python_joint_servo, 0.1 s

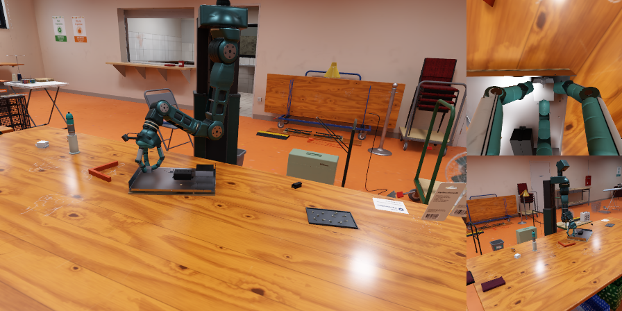R joints 68 2 120 18 -85 154, 242 -314 35, 0 -2 -100, -79 62 -1, 29, tips 0 -27 152, 21 12 151, -14 8 148. Torso joints 622. Base. Camera 1385 -189 494, -92 18 -34, 17 98 5
arm.servo_j([1.189, 0.031, 2.098, 0.321, -1.488, 2.694])
arm.gripper.move(0.029)
arm.move_thumb(0.000, -0.027, 0.152)
arm.move_index(0.021, 0.012, 0.151)
arm.move_middle(-0.014, 0.008, 0.148)
torso.move(0.622)
base.move(0.000, 0.000, 0.000)

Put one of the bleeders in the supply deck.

arm.servo_j([1.186, 0.028, 2.091, 0.318, -1.480, 2.695])
arm.gripper.move(0.014)
arm.move_thumb(0.000, -0.018, 0.148)
arm.move_index(0.013, 0.002, 0.147)
arm.move_middle(-0.014, 0.006, 0.147)
